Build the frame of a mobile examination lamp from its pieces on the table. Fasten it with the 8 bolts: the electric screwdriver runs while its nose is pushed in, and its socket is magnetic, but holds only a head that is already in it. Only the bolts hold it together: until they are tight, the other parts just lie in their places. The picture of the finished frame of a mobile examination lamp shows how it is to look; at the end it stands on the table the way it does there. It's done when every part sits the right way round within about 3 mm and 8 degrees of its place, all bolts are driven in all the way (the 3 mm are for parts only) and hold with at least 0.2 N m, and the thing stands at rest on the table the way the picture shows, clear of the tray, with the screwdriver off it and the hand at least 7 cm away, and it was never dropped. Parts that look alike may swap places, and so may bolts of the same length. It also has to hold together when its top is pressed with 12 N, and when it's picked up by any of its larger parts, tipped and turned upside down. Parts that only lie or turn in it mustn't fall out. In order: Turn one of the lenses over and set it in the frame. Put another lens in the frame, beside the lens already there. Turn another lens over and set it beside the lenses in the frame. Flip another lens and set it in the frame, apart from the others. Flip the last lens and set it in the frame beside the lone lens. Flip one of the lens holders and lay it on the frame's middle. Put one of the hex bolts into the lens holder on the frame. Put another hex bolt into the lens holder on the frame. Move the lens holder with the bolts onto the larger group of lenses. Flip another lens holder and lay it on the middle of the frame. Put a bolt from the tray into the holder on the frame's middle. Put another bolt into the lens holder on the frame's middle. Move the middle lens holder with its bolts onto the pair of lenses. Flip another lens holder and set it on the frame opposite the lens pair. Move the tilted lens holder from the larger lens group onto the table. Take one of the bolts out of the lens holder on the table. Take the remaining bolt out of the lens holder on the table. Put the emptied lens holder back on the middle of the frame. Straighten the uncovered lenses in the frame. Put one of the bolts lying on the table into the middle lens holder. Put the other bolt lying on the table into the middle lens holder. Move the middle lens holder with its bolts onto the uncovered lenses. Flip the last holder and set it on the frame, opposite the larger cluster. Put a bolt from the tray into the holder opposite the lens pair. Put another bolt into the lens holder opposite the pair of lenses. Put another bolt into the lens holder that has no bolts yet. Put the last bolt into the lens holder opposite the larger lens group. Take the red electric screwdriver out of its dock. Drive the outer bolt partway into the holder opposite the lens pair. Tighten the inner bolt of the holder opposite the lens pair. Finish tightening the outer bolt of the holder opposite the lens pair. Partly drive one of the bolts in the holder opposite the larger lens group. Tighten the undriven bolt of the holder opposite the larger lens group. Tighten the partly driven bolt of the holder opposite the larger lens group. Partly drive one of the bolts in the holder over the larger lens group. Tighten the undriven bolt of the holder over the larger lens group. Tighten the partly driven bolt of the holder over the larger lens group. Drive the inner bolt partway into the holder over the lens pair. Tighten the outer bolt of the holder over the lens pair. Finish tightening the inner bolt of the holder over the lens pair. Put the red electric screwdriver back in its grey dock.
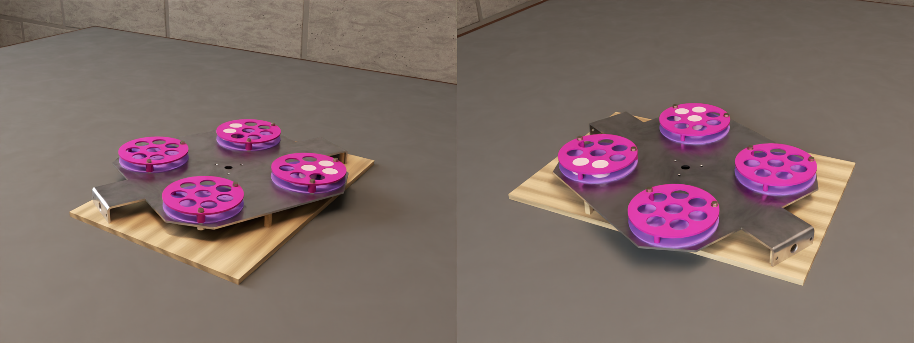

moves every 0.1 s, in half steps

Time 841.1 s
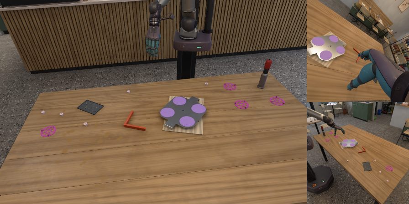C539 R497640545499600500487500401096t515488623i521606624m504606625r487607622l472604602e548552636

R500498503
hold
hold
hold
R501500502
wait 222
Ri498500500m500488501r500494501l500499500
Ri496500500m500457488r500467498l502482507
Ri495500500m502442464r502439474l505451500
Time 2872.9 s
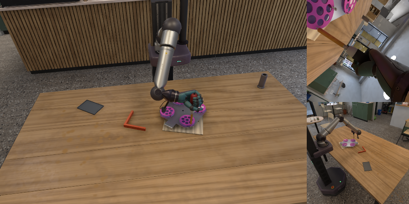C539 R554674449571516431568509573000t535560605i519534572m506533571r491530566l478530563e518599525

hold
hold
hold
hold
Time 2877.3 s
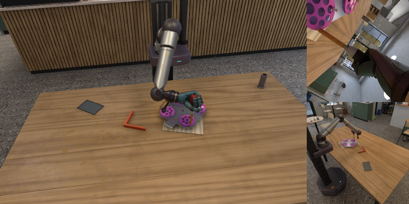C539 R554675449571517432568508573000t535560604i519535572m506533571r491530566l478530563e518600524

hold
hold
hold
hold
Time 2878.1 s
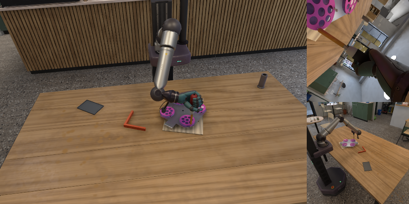C539 R554675449571517432568508573000t535560604i519535572m506533571r491530566l478530563e518600524

hold
hold
Rl500510486
hold
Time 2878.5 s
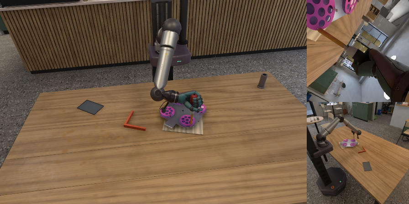C539 R554675449571517432568508573000t535560604i519534572m506533571r491530566l478530563e518600524

hold
Rl501510486
hold
hold
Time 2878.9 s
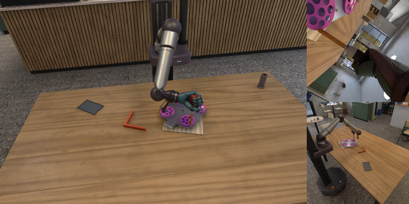C539 R554675449571517432568508573000t535560604i519534572m506533571r491530566l478530563e518600524

hold
hold
Rr500511487
hold
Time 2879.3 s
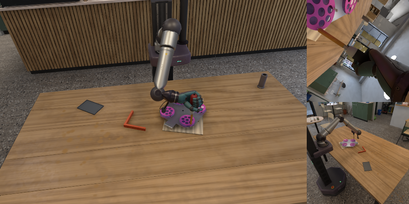C539 R554675449571517432568508573000t535560604i519535572m506533571r491530566l478530563e518600524

hold
hold
hold
Rl502510486
Rr499511486
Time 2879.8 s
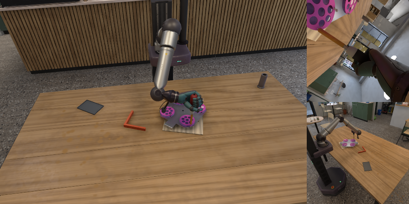C539 R554675449571517432568508573000t535560604i519535572m506533571r491530566l478530563e518600524

hold
hold
hold
hold
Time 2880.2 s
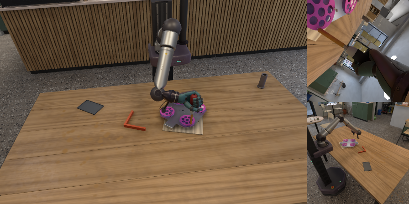C539 R554675449571517432568508573000t535560604i519535572m506533571r491530566l478530563e518600524

hold
hold
hold
hold
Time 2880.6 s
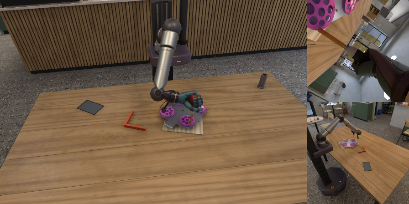C539 R554675449571517432568508573000t535560604i519535572m506533571r491530566l478530563e518600524

hold
hold
hold
hold
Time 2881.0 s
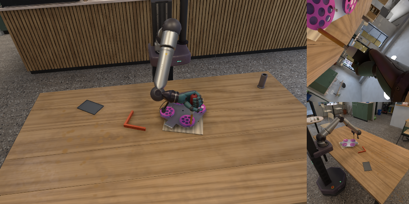C539 R554675449571517432568508573000t535560604i519535572m506533571r491530566l478530563e518600524

hold
hold
hold
Ri501511484m499511488
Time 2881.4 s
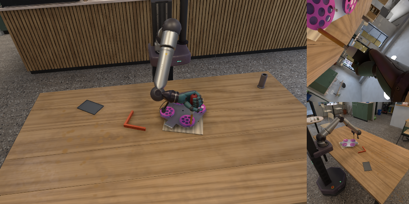C539 R554675449571517432568508573000t535560604i519535572m506533571r491530566l478530563e518600524

hold
hold
Rm500511488
hold
hold
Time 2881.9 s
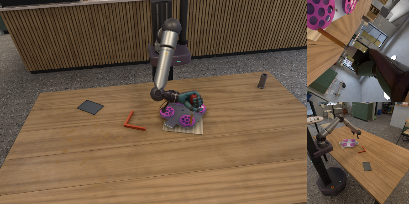C539 R554675449571517432568508573000t535560604i520535572m505533571r491530566l478530563e518600524

hold
hold
hold
hold
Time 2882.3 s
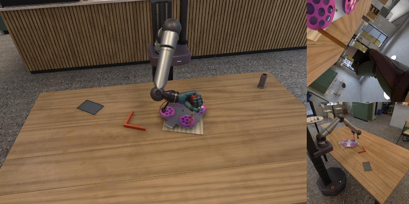C539 R554675449571517432568508573000t535560604i520535572m505533571r491530566l478530563e518600524

hold
Rm501511488
hold
Ri500511484
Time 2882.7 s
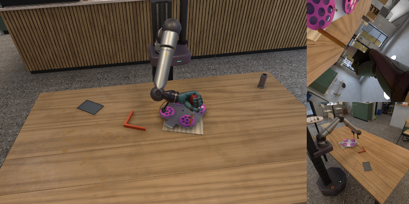C539 R554675449571517432568508573000t535560604i520535572m506533571r491530566l478530563e518600524

hold
hold
Rm500511488
hold
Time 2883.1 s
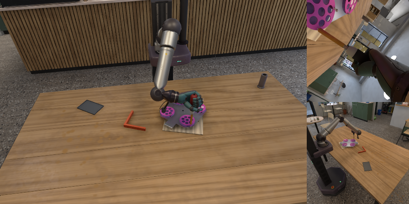C539 R554675449571517432568508573000t535560604i520534572m506533571r491530566l478530563e518600524

hold
hold
hold
hold
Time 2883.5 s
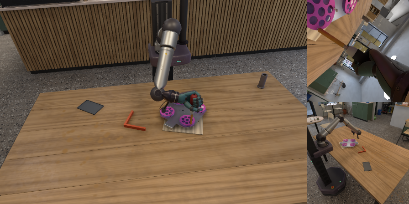C539 R554675449571517432568508573000t535560604i520534572m506533571r491530566l478530563e518600524

hold
hold
hold
Rl501510485
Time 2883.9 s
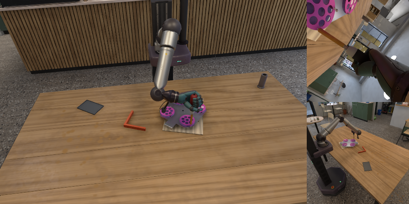C539 R554675449571517432568508573000t535560604i520534572m506533571r491530566l478530563e518600524

hold
hold
hold
Rr498510486
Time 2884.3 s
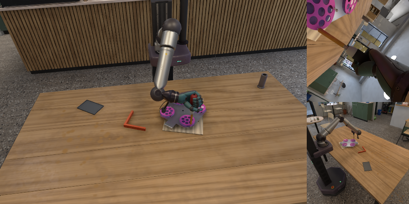C539 R554675449571517432568508573000t535560604i520534572m506533571r491530566l478530563e518600524

hold
hold
hold
hold
